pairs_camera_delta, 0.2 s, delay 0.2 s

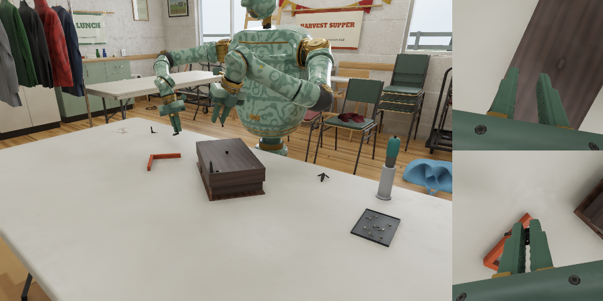R -216 -94 1347, 25 96 15, 88 -16 -46, 7. L -26 -107 1019, -32 76 57, 88 2 47, 22. Base. Camera 515, -1 -93 -36

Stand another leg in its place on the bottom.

R: position x=+47 y=-11 z=-52 rotation rx=-13.4 ry=-20.3 rz=-8.7 grip=-7 | L: position x=+10 y=-24 z=+37 rotation rx=-3.3 ry=+15.8 rz=+20.2 | base forward=+0 left=+0 turn_left=+0.0
